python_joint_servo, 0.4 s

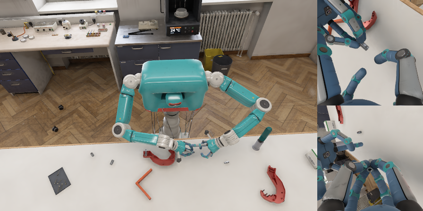R joints 53 23 -55 97 -105 52 20, 412 94 878, -1 80 -60, -70 -43 -57, 7, tips 0 -10 124, 10 0 124, 0 10 123, -10 0 123. L joints 50 65 -58 112 -75 49 -137, 415 153 878, 1 -71 -71, -100 -1 -1, 25, tips 0 19 111, 96 0 109, 0 -19 111, -96 0 108. Torso joints 415. Base. Camera 962 -74 1930, -67 -2 -74, 1 100 -4
right.servo_j([0.917, 0.395, -0.956, 1.691, -1.827, 0.908, 0.355])
right.gripper.move(0.007)
right.move_thumb(0.000, -0.010, 0.124)
right.move_index(0.010, 0.000, 0.124)
right.move_middle(0.000, 0.010, 0.123)
right.move_ring(-0.010, 0.000, 0.123)
left.servo_j([0.871, 1.126, -1.009, 1.952, -1.304, 0.858, -2.397])
left.gripper.move(0.025)
left.move_thumb(0.000, 0.019, 0.111)
left.move_index(0.096, 0.000, 0.109)
left.move_middle(0.000, -0.019, 0.111)
left.move_ring(-0.096, 0.000, 0.108)
torso.move(0.415)
base.move(0.000, 0.000, 0.000)

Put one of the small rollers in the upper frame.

right.gripper.move(0.000)
right.move_thumb(0.000, 0.000, 0.118)
right.move_index(-0.006, -0.001, 0.115)
right.move_middle(0.002, -0.004, 0.115)
right.move_ring(0.002, -0.001, 0.116)
left.servo_j([0.864, 1.159, -0.986, 1.959, -1.266, 0.876, -2.423])
left.move_index(0.097, 0.000, 0.109)
left.move_middle(0.000, -0.018, 0.111)
left.move_ring(-0.096, 0.000, 0.109)
